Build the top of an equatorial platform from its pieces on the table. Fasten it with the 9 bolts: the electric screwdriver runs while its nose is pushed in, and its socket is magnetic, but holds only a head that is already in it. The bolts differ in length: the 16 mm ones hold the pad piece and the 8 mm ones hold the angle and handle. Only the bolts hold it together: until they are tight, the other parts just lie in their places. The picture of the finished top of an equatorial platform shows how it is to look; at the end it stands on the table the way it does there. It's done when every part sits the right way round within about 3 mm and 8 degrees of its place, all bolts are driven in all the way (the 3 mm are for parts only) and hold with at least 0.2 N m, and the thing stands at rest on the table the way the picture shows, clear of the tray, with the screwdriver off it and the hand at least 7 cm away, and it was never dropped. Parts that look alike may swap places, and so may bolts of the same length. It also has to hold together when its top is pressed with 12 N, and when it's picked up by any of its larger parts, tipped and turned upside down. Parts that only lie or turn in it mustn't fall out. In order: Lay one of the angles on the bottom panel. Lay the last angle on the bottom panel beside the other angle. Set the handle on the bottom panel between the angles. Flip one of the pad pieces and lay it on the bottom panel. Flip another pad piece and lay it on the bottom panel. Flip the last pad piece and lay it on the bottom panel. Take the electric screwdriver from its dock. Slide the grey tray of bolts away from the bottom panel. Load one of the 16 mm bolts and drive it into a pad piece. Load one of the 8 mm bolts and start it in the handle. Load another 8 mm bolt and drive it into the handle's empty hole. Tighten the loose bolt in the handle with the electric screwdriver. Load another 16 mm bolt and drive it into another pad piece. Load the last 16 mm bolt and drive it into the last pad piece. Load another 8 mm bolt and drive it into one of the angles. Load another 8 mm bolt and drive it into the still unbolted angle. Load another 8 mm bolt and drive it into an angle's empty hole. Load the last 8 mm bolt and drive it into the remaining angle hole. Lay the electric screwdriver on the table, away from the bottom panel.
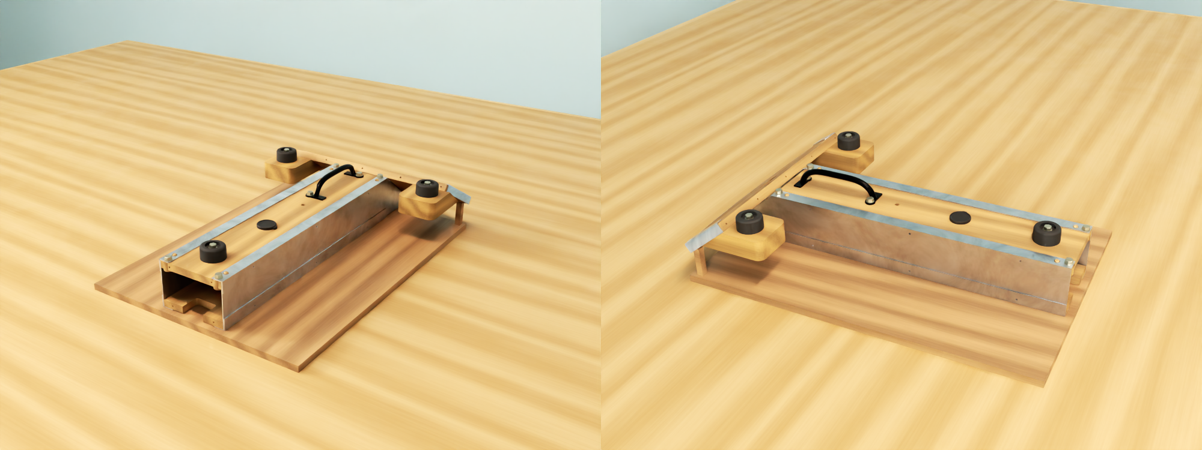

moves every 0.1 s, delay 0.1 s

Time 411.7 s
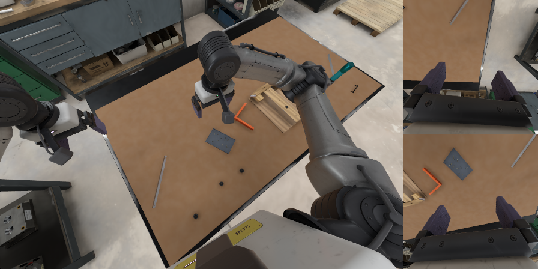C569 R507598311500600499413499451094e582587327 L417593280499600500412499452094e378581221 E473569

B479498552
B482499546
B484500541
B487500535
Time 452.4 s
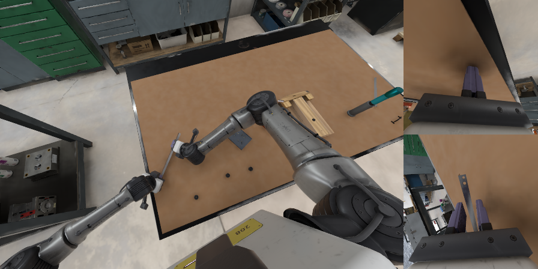C569 R463673303442568545572568489023e555610318 L443683260510596525409499541000e379616197 E473569

hold
R501500499500500500496
hold
R501500499500500500496
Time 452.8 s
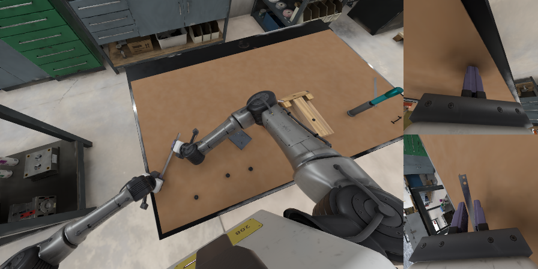C569 R463673303442568545572569489015e555610318 L443683260510596525409499541000e379616197 E473569

hold
R501501500500500500497
hold
hold
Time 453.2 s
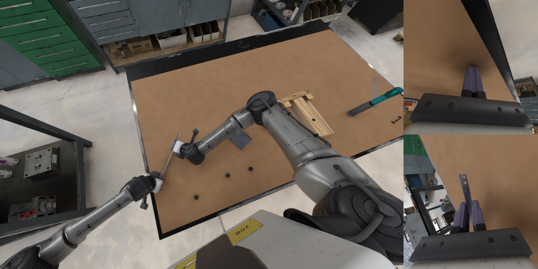C569 R463673303442568545572569489010e555610318 L443683260510596525409499541000e379616197 E473569

R501500499500500499500
hold
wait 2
R500501500500500500497
hold
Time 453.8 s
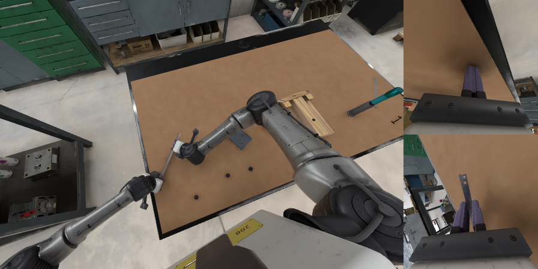C569 R463673303443568545572568489010e555610318 L443683260510596525409499541000e379616197 E473569

hold
R501500499
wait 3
L499502496
L498497494
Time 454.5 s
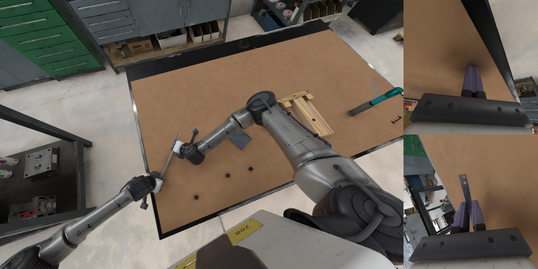C569 R463673303443568545572568488010e555610318 L443683260510596525409499541000e379616197 E473569

L498490494499499500500
L498481495
L497477495
L496475494e491485497
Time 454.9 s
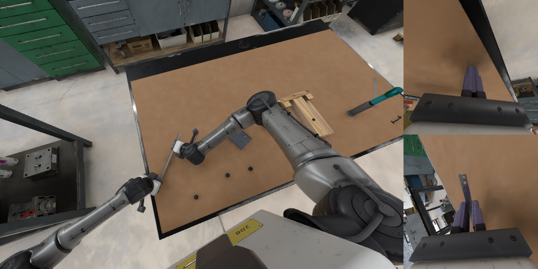C569 R463673303443568545572568489010e555610318 L442678258510597524408499540000e377614195 E473569

L496476494
L497478495
L499484497
R500500500 L499490498
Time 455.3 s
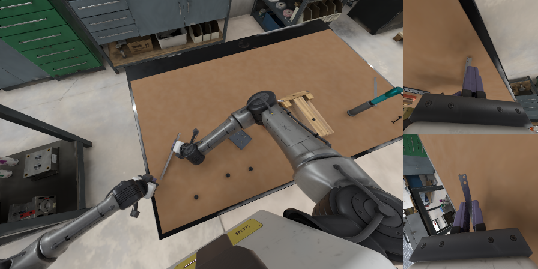C569 R463673303443568545572568489010e555609318 L440667255510596524408499540000e374608193 E473569

hold
hold
hold
hold
hold
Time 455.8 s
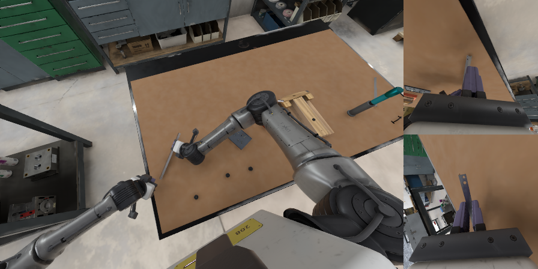C569 R463673303443568545572568489010e555609318 L440666255510597524408499540000e373607193 E473569

L500500500
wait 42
L500500500500501500526
R500498500 L500496502501503500500
R500496501 L500491504501505499500
R500491501e499492504 L500484506502510498500
R500487500 L500477509504516498500
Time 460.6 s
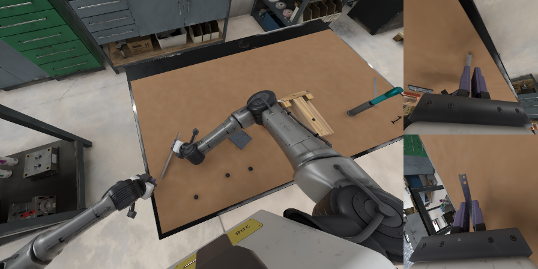C569 R463672303443568545572568489010e555609318 L440664256512596525410500544012e373606193 E473569

R500483500 L500467513507521498500
R501480499499500500500 L500459516509525497500
R503479499496501501500 L500455518510528496500
R504479499491502503500 L499456519511529496500
